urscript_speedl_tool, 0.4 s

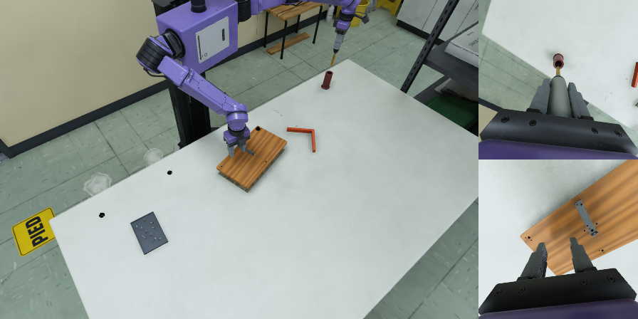R -6 969 787, 0 100 0, 87 0 50, 44. L 490 819 1349, 0 100 0, -46 0 -89, 32. Base. Camera 1088, 0 79 61, 100 0 0

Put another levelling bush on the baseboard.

speedl(in_tool([-0.001, 0.001, 0.000, 0.00, 0.00, 0.00]), a=5) # right
rq_move(163) # right
speedl(in_tool([0.000, 0.000, 0.000, 0.00, 0.00, 0.00]), a=5) # left
rq_move(255) # left
set_base([0.000, 0.000, 0.000])
